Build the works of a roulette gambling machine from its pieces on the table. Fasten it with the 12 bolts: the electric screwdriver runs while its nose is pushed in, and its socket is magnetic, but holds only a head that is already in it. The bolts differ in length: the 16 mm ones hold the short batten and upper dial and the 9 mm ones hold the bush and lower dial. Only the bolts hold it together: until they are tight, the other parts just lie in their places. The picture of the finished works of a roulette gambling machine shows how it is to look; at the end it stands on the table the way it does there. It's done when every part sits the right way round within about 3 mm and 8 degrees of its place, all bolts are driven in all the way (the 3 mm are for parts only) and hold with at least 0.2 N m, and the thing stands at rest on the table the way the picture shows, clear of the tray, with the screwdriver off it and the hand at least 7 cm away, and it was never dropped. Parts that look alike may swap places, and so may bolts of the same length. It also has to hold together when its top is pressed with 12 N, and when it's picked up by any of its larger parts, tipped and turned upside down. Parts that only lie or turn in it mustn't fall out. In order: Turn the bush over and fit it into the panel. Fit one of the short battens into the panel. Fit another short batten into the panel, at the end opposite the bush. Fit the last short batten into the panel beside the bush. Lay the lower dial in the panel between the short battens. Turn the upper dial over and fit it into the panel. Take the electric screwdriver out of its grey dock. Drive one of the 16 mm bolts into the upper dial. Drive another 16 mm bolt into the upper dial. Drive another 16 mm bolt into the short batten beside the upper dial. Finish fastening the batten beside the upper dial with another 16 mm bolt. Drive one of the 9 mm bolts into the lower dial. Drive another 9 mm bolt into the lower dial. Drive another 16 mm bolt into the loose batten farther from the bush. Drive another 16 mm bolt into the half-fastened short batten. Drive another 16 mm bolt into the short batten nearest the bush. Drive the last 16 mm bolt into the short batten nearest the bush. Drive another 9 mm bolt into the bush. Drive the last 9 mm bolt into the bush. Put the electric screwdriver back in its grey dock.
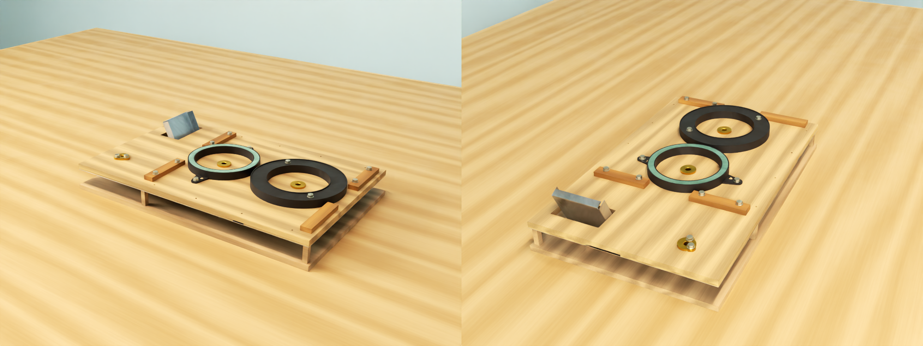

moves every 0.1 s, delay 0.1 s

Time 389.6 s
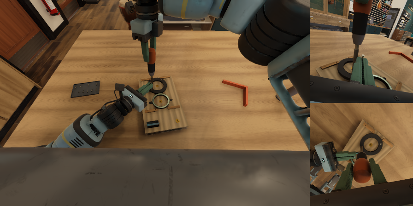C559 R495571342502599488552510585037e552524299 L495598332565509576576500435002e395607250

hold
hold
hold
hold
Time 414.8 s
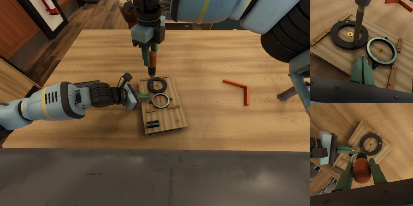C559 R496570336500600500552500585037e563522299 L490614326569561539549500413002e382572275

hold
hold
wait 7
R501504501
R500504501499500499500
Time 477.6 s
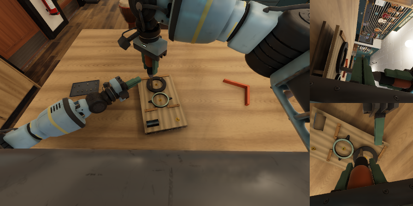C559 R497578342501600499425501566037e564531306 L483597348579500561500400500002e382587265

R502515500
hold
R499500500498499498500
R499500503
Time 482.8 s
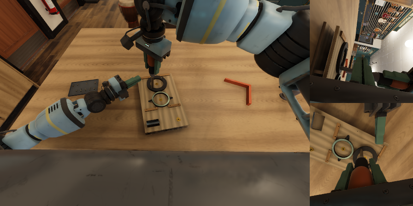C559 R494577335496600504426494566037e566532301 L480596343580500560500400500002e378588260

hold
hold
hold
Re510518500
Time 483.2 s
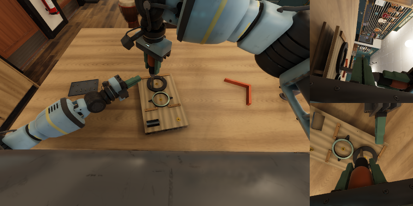C559 R494577335496600504425494566037e567532301 L480596343580500560500400500002e378588260

hold
hold
hold
hold
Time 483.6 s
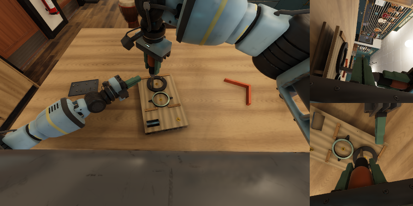C559 R498576339496600504425494566037e570532305 L483595347579500561500400500002e382587264

hold
hold
hold
hold
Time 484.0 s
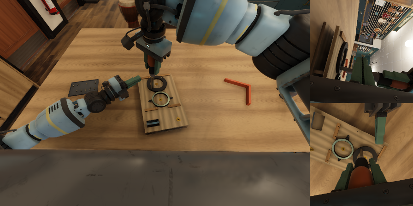C559 R498576339496600504425494566037e570532305 L483595347579500561500400500002e382587264

hold
hold
hold
R505518502498500505500
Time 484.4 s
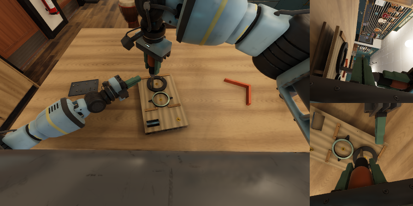C559 R498576339496600504425494566037e570532305 L483595347579500561500400500002e382587264

hold
R505518502499500506500
R506518501
R506518501499500507500
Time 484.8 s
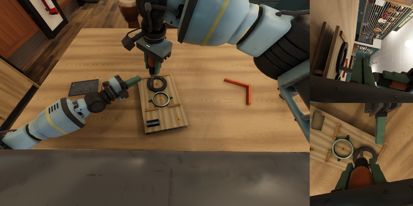C559 R499576339495600505425493566037e572533305 L483595347580500561500400500002e382587264

R507518501
R506518501499500507500
R506518502
hold
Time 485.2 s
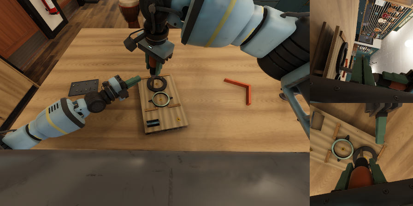C559 R499576339493600507425490566037e574533305 L483595347579500561500400500002e382587264

hold
hold
hold
Re512519499
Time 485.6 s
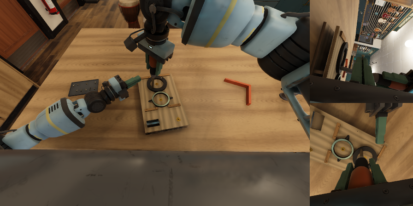C559 R499576339493600507425490566037e574533305 L483595347579500561500400500002e382587264

hold
hold
hold
hold
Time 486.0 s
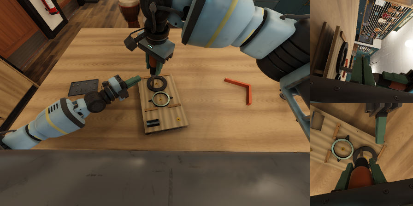C559 R496577334493600507425490566037e570535301 L480595343580500560500400500002e378588260

hold
hold
hold
hold
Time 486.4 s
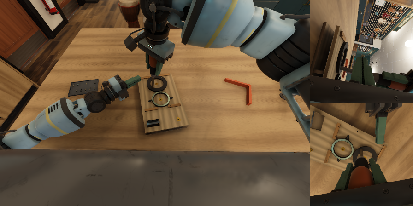C559 R496577334493600507425490566037e570535301 L480595343580500560500400500002e378588260

hold
hold
hold
hold
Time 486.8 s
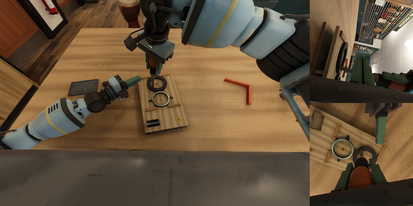C559 R496577334493600507425490566037e570535301 L480595343580500560500400500002e378588260

hold
hold
hold
hold
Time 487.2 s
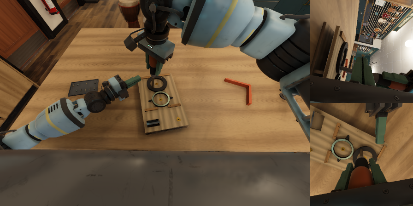C559 R496577334493600507425490566037e570535301 L480595343580500560500400500002e378588260

hold
hold
hold
hold
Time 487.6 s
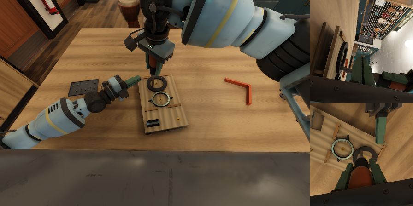C559 R496577334493600507425490566037e570535301 L480595343580500560500400500002e378588260

hold
hold
hold
hold
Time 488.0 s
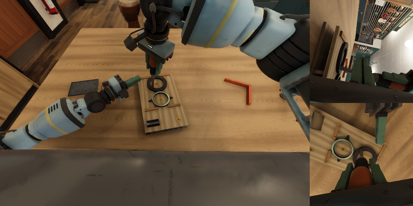C559 R496577334493600507425490566037e570535301 L480595343580500560500400500002e378588260

hold
hold
hold
hold
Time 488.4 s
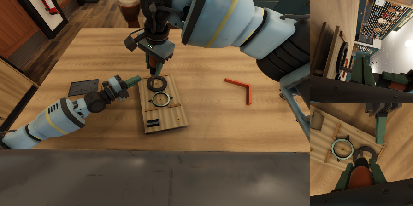C559 R496577334493600507425490566037e570535301 L480595343580500560500400500002e378588260

hold
hold
hold
hold
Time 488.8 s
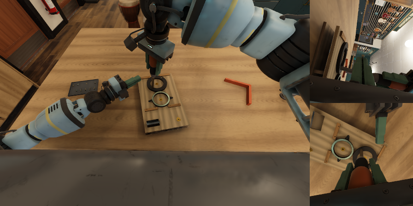C559 R496577334493600507425490566037e570535301 L480595343580500560500400500002e378588260

hold
hold
hold
hold
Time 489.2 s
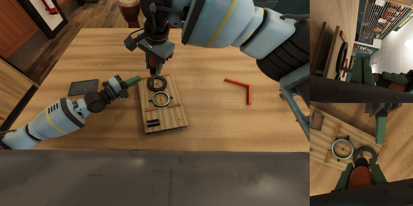C559 R496577334493600507425490566037e570535301 L480595343580500560500400500002e378588260

hold
hold
hold
hold
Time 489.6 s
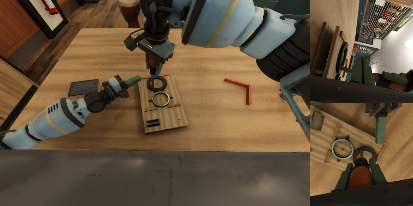C559 R496577334493600507425490566037e570535301 L480595343580500560500400500002e378588260

hold
hold
hold
hold
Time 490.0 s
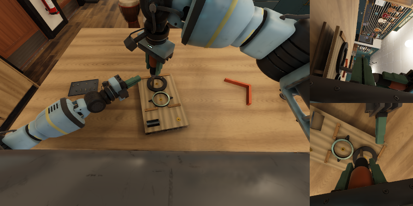C559 R496577334493600507425490566037e570535301 L480595343580500560500400500002e378588260

hold
hold
hold
hold
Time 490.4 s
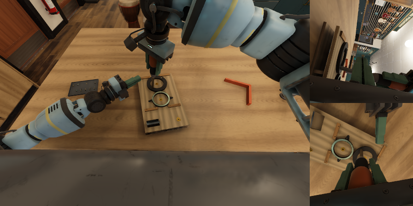C559 R496577334493600507425490566037e570535301 L480595343580500560500400500002e378588260

hold
hold
hold
R505516503
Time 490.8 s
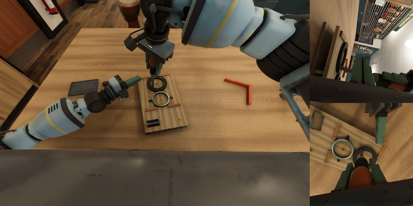C559 R496577334493600507425490566037e570535301 L480595343580500560500400500002e378588260

R505513503
R505512503
R505511503497500504500
R504511503
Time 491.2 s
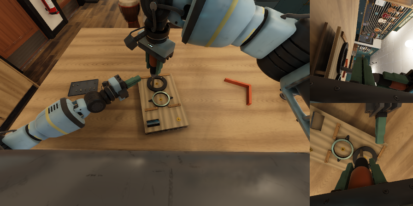C559 R500577334493600505425491565037e575535301 L484596342579500561500400500002e384589258

R504510504496501503500
R503510504
R503510504496500503500
R503510505495500503500
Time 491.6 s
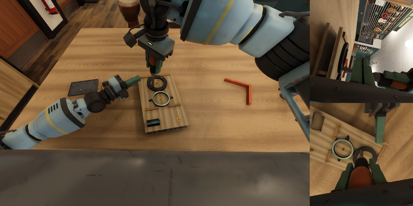C559 R500577335493600504425493566037e573535301 L484596342579500561500400500002e384589258

R502510505495500503500
R502510505495500502500
R502509505495500502500
hold
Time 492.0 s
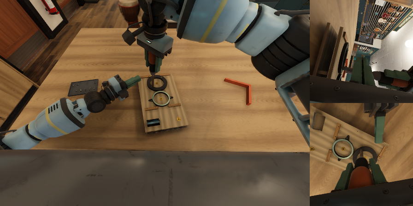C559 R495575336495600501425496566037e565534301 L480595343580500560500400500002e378588260

R503510504495501503500
R503509505
hold
hold
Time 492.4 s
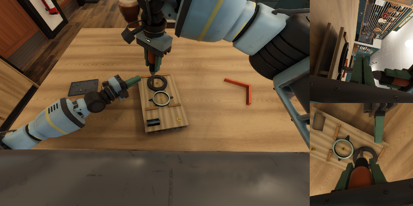C559 R495575337496600499426497567037e565534301 L480595343580500560500400500002e378588260

hold
R503510504496500503500
hold
Re503514500
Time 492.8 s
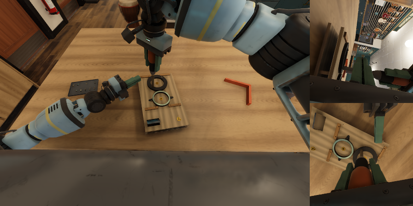C559 R495575337496600499425497566037e564533301 L480595343580500560500400500002e378588260

hold
R503509503
hold
hold
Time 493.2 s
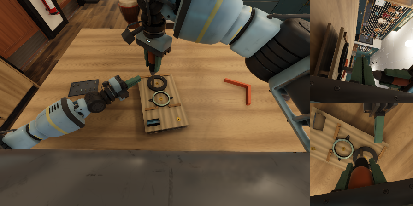C559 R498575341496600499425497566037e568535306 L483595347579500561500400500002e382587264

hold
hold
hold
hold
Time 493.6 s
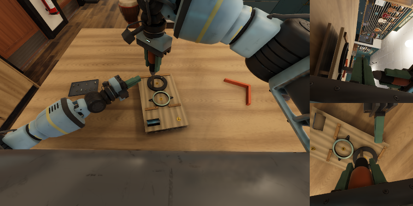C559 R498575341496600499425497566037e568535306 L483595347579500561500400500002e382587264

hold
hold
hold
hold
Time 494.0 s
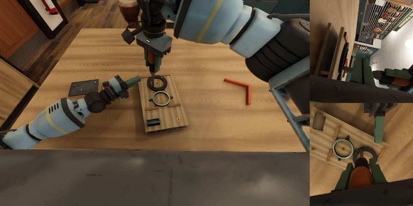C559 R498575341496600499425497566037e568535306 L483595347579500561500400500002e382587264

hold
hold
R503507504
R503504504
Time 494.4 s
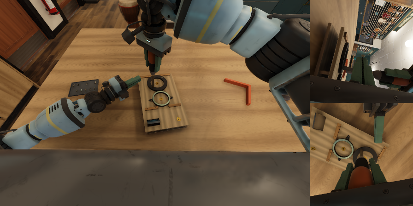C559 R499575341496600499425497566037e568535306 L483595347579500561500400500002e382587264

R503502503
R503502503
R502503502
hold
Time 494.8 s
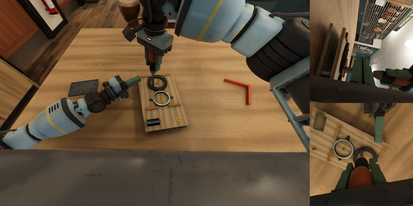C559 R498572334494600498425497566037e568533298 L482594339579500561500400500002e381585255

hold
hold
hold
hold
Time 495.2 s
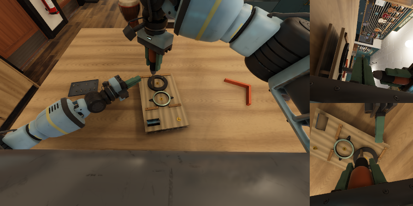C559 R498573334495600495425500566037e566533298 L482594339579500561500400500002e381585255

hold
hold
R500504500
R500506500
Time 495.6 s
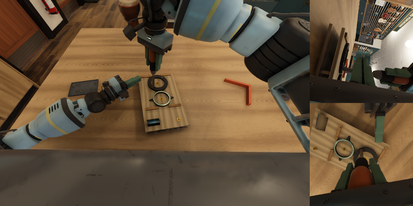C559 R498573334495600495425500566037e566533298 L482594339579500561500400500002e381585255

R501507499
R501506499
R501506499
R501506499
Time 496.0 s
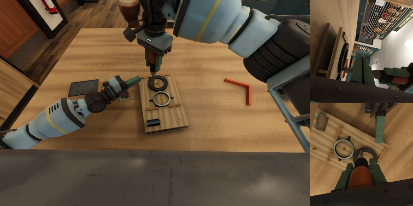C559 R498574334495600495425500566037e566533298 L483594339579500561500400500002e381585255

R501507499
R502508499
hold
R502507500
